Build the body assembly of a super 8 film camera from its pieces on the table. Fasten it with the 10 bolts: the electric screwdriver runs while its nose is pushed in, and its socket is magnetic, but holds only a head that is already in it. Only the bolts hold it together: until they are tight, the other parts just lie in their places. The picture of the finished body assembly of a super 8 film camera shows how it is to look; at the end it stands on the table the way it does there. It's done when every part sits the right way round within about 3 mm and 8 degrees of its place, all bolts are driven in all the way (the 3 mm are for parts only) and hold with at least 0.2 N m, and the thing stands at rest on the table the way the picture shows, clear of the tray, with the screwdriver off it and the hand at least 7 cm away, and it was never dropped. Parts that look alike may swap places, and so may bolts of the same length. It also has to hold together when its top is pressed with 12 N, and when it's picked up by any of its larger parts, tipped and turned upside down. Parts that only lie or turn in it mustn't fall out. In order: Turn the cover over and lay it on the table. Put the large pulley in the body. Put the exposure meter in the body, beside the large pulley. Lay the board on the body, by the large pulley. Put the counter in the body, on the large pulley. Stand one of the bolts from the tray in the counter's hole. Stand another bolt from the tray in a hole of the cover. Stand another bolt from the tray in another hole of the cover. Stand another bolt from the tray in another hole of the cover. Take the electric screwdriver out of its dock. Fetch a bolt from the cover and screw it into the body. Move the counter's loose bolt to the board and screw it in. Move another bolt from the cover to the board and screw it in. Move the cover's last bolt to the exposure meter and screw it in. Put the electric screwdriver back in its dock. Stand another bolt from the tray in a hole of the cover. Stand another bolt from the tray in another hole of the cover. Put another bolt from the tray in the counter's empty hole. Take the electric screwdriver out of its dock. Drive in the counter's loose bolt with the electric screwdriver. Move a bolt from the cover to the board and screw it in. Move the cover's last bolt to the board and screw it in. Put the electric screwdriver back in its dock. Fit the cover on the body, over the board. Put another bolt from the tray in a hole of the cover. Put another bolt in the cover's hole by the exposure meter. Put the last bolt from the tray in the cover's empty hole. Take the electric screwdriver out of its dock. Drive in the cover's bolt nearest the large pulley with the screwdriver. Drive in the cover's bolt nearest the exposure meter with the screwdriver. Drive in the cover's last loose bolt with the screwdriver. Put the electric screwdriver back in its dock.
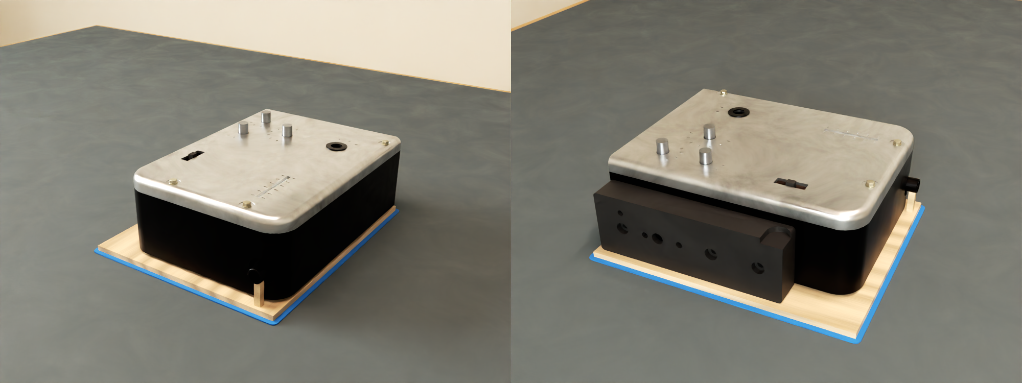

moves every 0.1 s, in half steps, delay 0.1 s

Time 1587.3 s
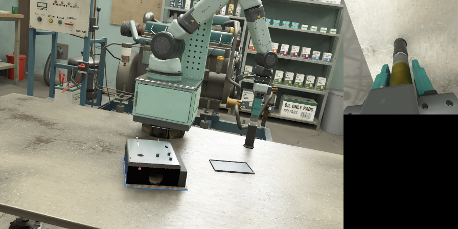C515 R605590624500600500485500401044e560464616

R500500500500500500460
R500500500500500500467
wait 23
R500498500
R502494501
R502480501
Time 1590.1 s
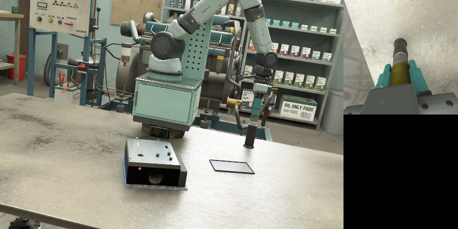C515 R605589624499600500485500401034e560464616

R500464500
R500446500
R502430501
R503418499
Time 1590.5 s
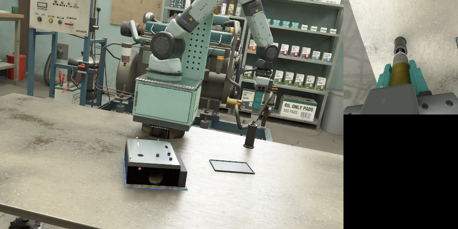C515 R605579624500600500485500401034e553458617

R502414496
R498416488500502500500
R494430478500506500500
R487448458500512500500
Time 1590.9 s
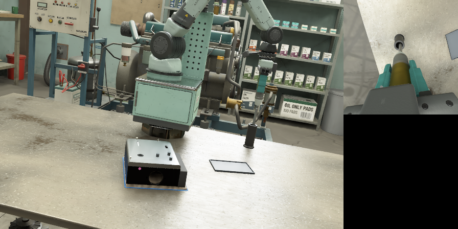C515 R605562622500600500483500401034e542451619

R479466437500518500500
R471486419500524500500
R465500407500528500500
R456506404500530500500
